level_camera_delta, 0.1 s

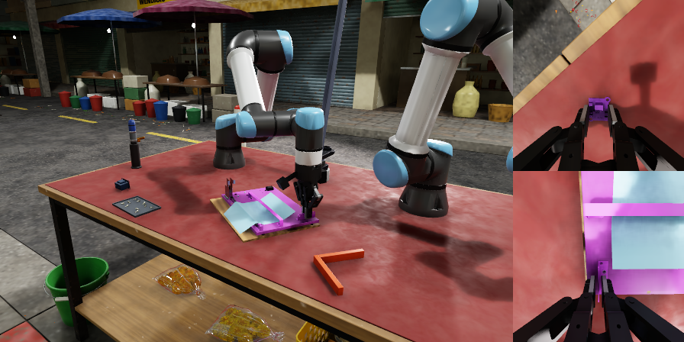R 150 432 955, 2 100 2, -40 -1 92, 8. L 654 455 627, 0 100 0, -96 0 -27, 27. Camera 482, 0 31 95, 100 0 0

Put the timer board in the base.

R500497500500500500501 L500499501500500500473
